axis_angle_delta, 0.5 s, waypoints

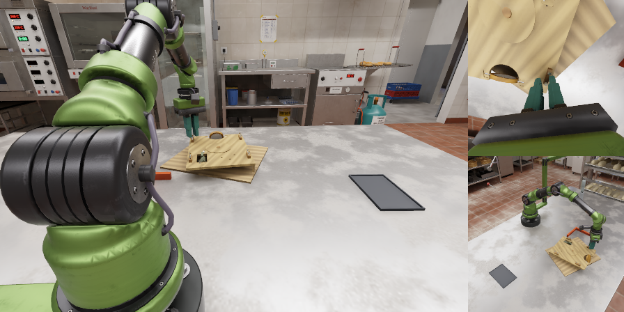R 563 5 62, 0 0 -100, -53 85 0, 15. Camera -174 -122 314, 90 -2 -43, -3 -100 -1

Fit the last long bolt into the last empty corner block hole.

position: 0.0 0.0 0.4; rotation: -0.02 -0.11 0.99 1.2; gripper: 1.2
